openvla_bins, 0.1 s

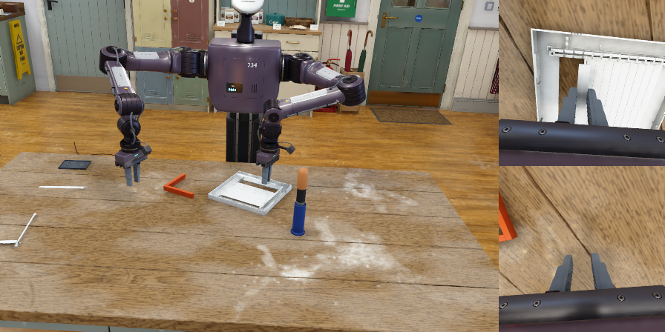R -417 53 1692, -3 91 42, -54 34 -77, 26. L 64 54 1818, -8 92 37, -47 30 -83, 14. Base. Camera 862, 4 -91 -42

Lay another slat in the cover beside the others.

128 128 128 128 128 128 59 129 130 129 128 129 128 1 128 128 128
